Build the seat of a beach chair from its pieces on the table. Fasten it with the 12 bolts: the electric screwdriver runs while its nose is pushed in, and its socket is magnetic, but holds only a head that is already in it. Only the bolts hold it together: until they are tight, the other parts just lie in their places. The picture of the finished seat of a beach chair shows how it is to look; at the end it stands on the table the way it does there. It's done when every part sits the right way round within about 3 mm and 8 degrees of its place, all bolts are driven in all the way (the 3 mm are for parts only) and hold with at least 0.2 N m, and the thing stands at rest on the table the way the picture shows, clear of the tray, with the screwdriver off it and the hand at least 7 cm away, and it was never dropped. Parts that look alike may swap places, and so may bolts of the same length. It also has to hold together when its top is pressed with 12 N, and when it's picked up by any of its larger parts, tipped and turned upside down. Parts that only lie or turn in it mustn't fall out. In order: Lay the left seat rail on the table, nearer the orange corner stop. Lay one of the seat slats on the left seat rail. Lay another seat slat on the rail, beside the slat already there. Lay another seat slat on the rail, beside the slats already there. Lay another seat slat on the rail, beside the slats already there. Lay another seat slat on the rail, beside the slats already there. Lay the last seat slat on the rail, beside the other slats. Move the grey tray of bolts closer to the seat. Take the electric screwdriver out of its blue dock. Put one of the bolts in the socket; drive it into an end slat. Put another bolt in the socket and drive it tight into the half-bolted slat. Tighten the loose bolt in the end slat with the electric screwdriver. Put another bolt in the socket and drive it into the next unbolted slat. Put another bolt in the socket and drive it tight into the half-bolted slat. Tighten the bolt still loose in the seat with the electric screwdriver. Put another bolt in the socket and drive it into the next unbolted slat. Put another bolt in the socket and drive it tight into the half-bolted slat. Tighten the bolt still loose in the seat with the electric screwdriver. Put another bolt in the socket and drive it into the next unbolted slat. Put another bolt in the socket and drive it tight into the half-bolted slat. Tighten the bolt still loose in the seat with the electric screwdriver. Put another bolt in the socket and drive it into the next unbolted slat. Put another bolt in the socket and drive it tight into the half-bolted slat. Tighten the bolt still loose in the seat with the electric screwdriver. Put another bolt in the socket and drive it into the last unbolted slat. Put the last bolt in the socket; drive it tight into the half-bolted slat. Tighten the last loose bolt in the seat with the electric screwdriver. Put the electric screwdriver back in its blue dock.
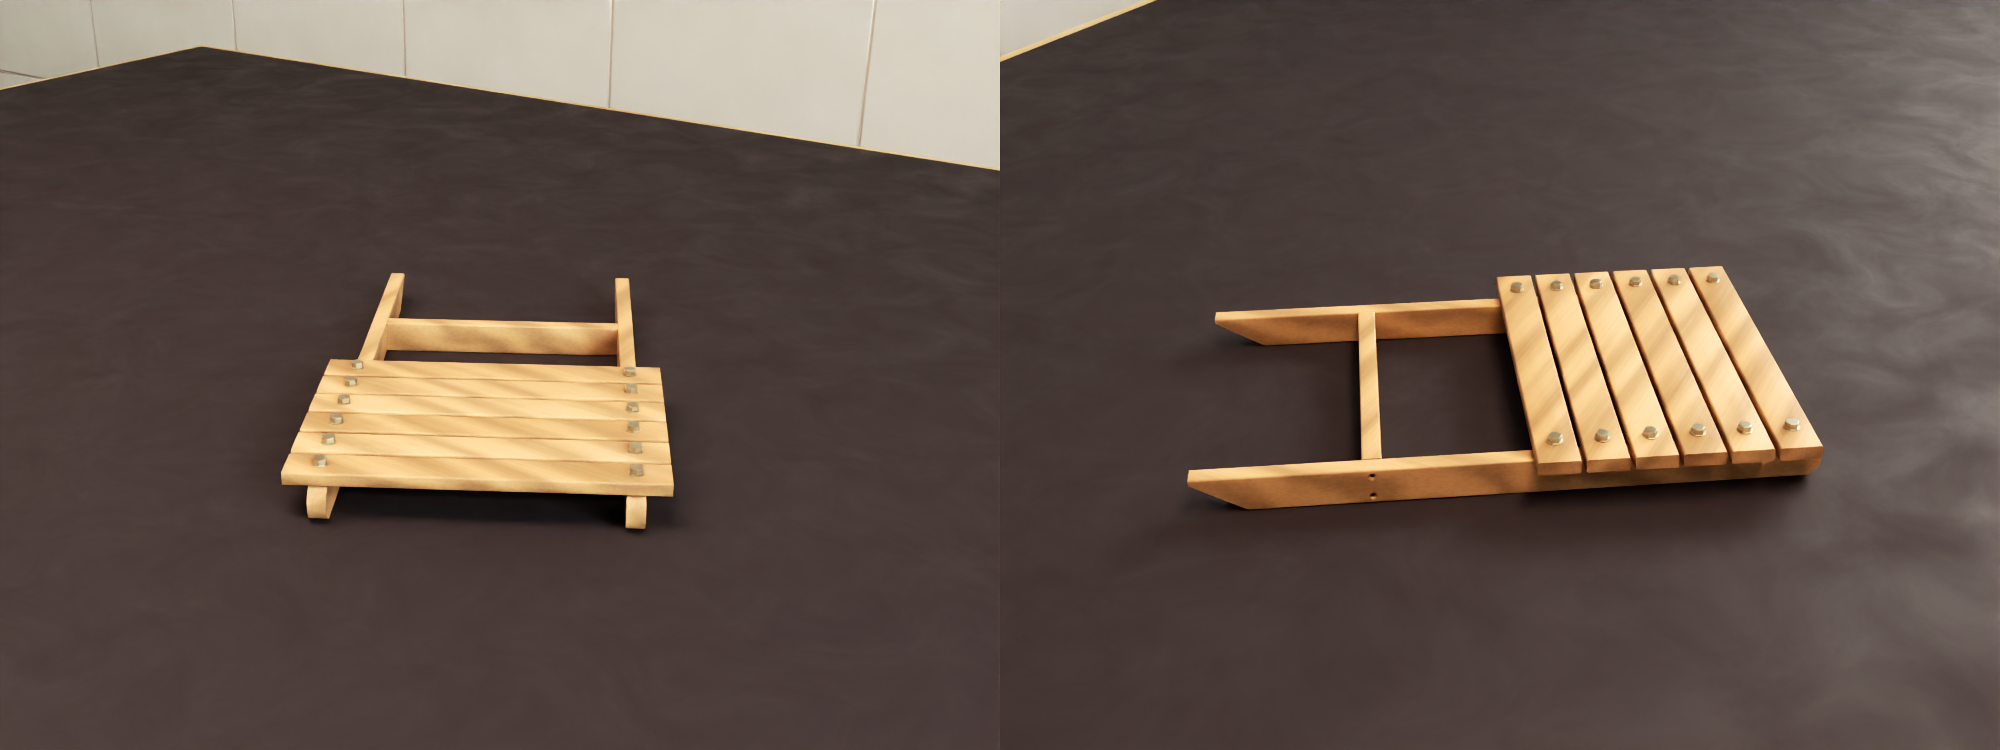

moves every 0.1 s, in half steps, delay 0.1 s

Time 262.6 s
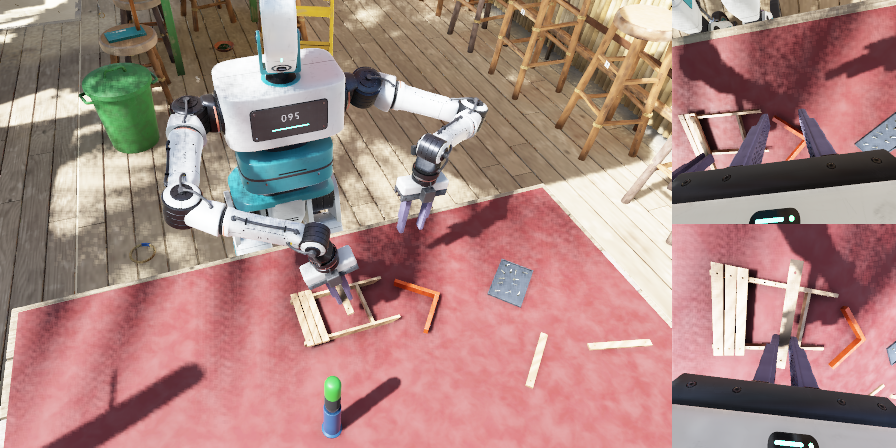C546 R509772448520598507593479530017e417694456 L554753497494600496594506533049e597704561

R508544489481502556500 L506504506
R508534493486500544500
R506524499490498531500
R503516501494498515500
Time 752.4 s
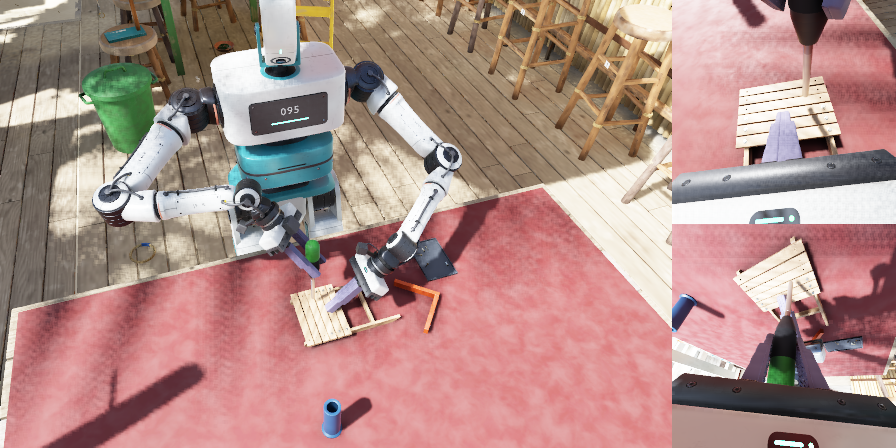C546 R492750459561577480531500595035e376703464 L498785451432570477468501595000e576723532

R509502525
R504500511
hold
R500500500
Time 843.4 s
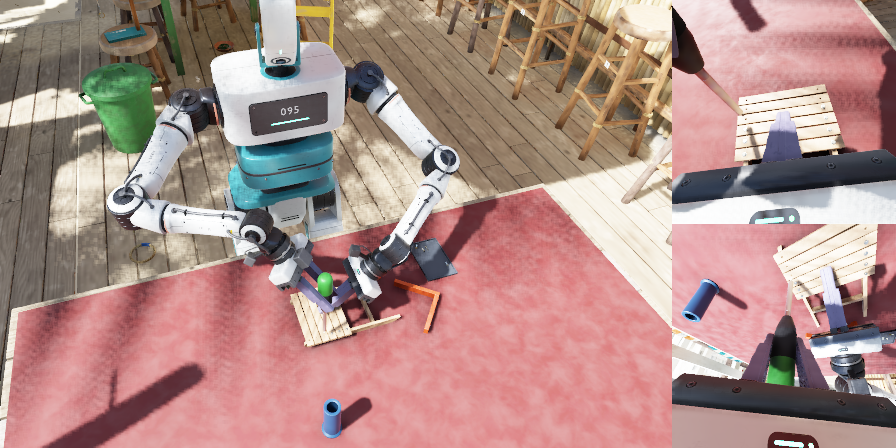C546 R500749431561577481530500595035e386700460 L493785449432569477469501595000e574723529

R499506498
R499510498
R501510497
R502510499
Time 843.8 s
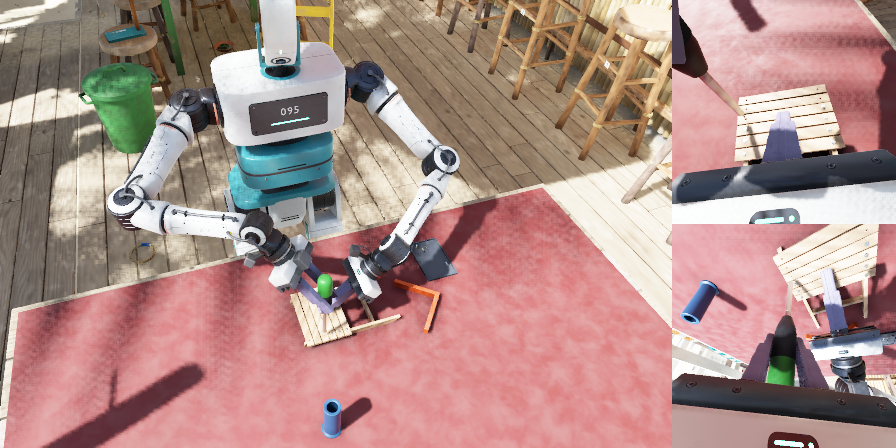C546 R500750431561577481530500595035e385701460 L493785449432569477469501595000e574723529

R502508499
hold
R499502498
R499502498
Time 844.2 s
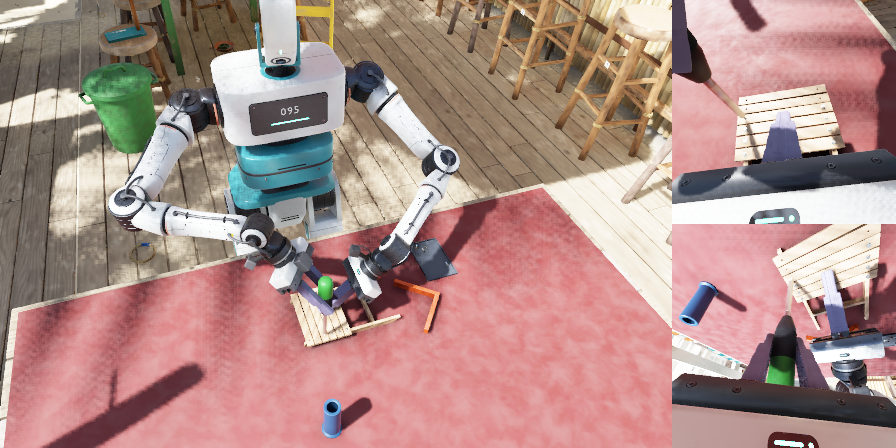C546 R501752431561577481530500595035e386702461 L493785449432569477469501595000e574723529

R499502498
hold
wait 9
R499502498
R500504500
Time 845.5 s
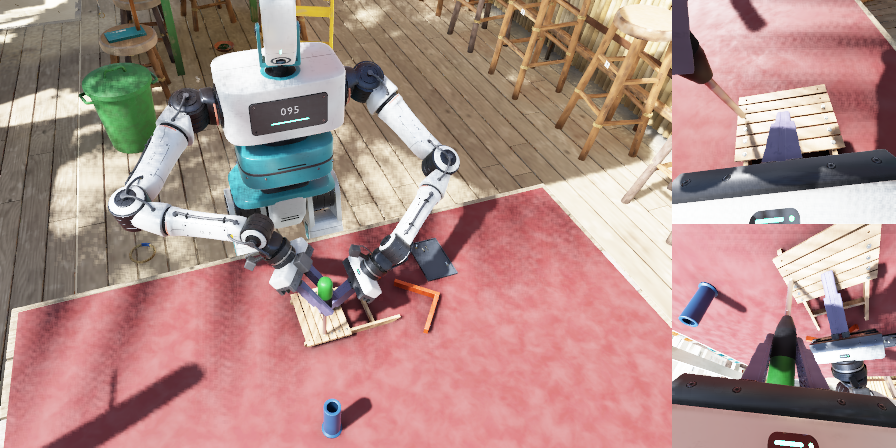C546 R500752431561577481530500595035e386702461 L493785449432569477469501595000e574723529

R502504499
R502504499e499494498
R499504498
hold
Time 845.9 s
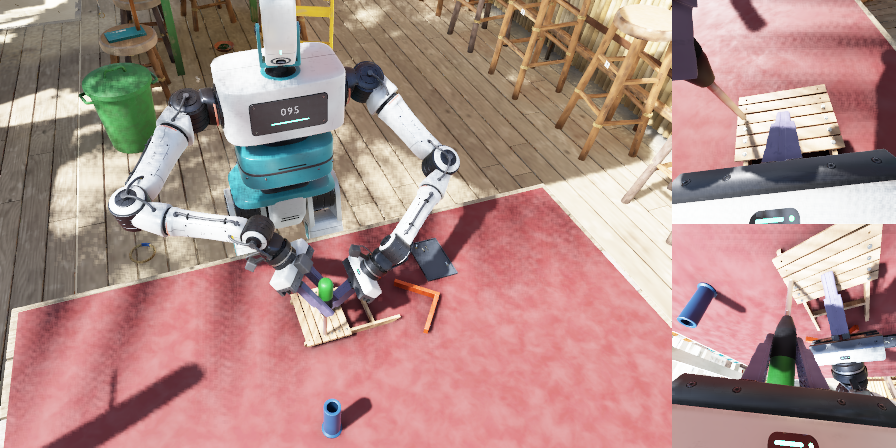C546 R501753430561577481530500595035e386702460 L493785449432569477469501595000e574723529

R500502500
R502504499
hold
hold
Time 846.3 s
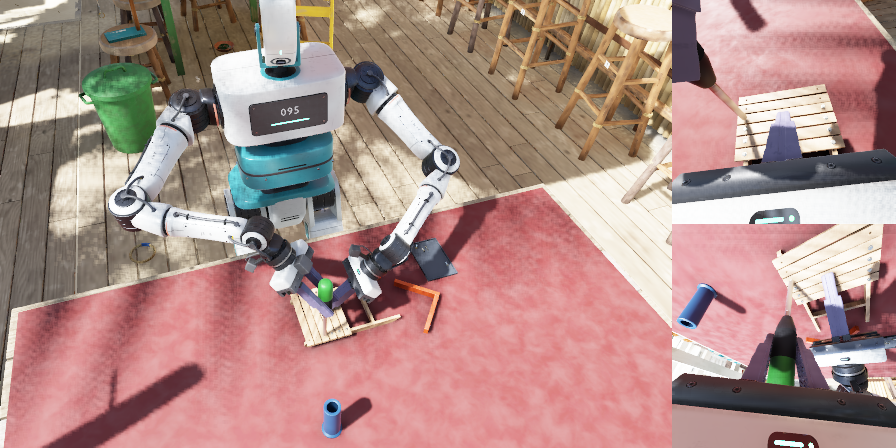C546 R501754431561577481530500595035e386702460 L493785449432569477469501595000e574723529

R499500498
hold
hold
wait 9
R501502497
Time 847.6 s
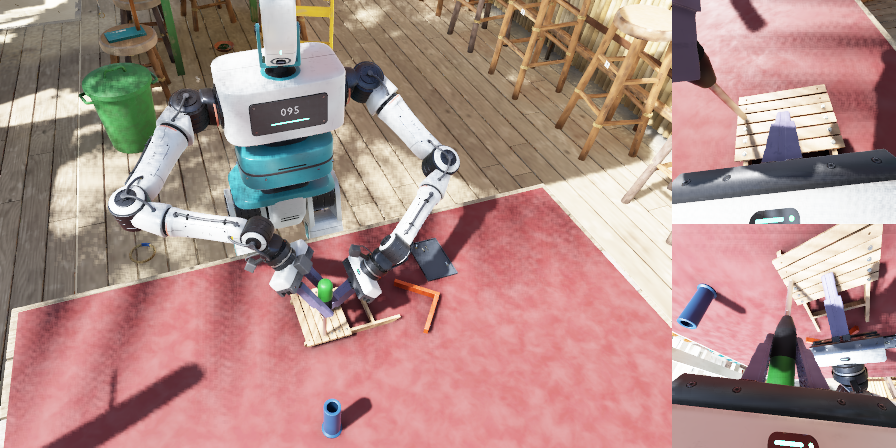C546 R500754430561577481530500595035e386702461 L493785449432569477469501595000e574723529

R501504497
R499506498
R499508498
hold
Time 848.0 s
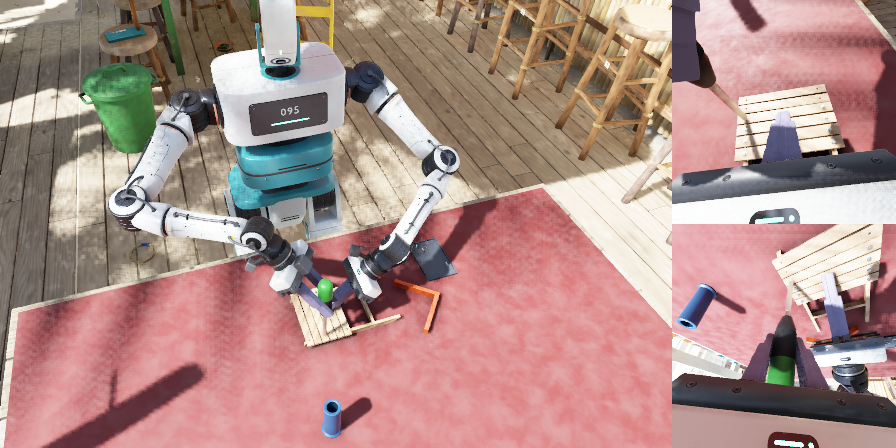C546 R500754430561577481530500595035e386702460 L493785449432569477469501595000e574723529

R502508499
R502510499
hold
hold
